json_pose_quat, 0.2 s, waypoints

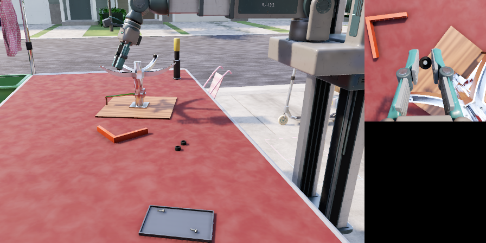R 777 -47 220, 41 17 -90, 38 -92 0, 18. Base. Camera 783 1169 456, -19 -91 -36, -98 20 0
{"arm": {"position": [0.777, -0.047, 0.220], "rotation": [0.044, -0.955, -0.191, -0.221], "gripper": 0.018}, "base": [0.000, 0.000, 0.000]}

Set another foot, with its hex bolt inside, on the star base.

{"arm": {"position": [0.813, -0.135, 0.233], "rotation": [0.039, -0.958, -0.178, -0.223], "gripper": 0.013}}
